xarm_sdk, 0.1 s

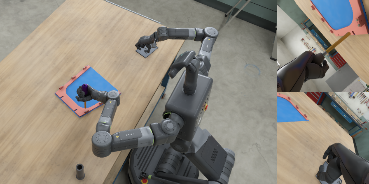R 457 -375 101, 0 1 -100, 100 8 0, 12, tips 17 26 106, 18 62 107, 6 43 72, -10 40 65, -21 39 59. L 596 228 195, 69 72 -10, -70 69 17, 0, tips 36 -63 103, 20 -36 70, 5 -35 71, -9 -30 66, -21 -29 65. Base. Camera 1 1030 1631, 17 -57 -80, -89 -44 12
right.set_servo_cartesian([456.9, -375.4, 101.3, 180.0, -0.3, 94.6])
right.set_gripper_position(104)
right.move_thumb(16.6, 26.1, 105.8)
right.move_index(18.0, 62.3, 106.7)
right.move_middle(6.0, 43.5, 72.4)
right.move_ring(-10.2, 40.3, 64.8)
right.move_little(-21.3, 39.4, 58.6)
left.set_servo_cartesian([596.2, 227.5, 195.1, 121.2, 78.7, 167.1])
left.set_gripper_position(0)
left.move_thumb(35.7, -63.0, 103.3)
left.move_index(19.6, -35.5, 70.3)
left.move_middle(5.4, -34.6, 70.8)
left.move_ring(-9.0, -30.1, 66.0)
left.move_little(-21.4, -28.7, 64.7)
base.move(0.0, 0.0, 0.0)

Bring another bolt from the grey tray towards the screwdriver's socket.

right.set_servo_cartesian([453.6, -373.4, 99.3, 179.0, -1.8, 78.1])
right.set_gripper_position(43)
right.move_thumb(17.4, 31.0, 104.5)
right.move_index(18.5, 56.8, 104.7)
right.move_middle(6.0, 43.4, 69.5)
right.move_ring(-10.2, 40.3, 61.9)
right.move_little(-20.5, 39.4, 56.2)
left.set_servo_cartesian([595.9, 227.3, 195.9, 122.7, 78.6, 168.6])
left.move_thumb(34.3, -64.7, 101.9)
left.move_index(20.6, -43.6, 56.5)
left.move_middle(5.4, -43.6, 53.7)
left.move_ring(-10.6, -43.2, 53.2)
left.move_little(-21.5, -38.9, 47.0)
base.move(-0.2, 0.1, 0.0)
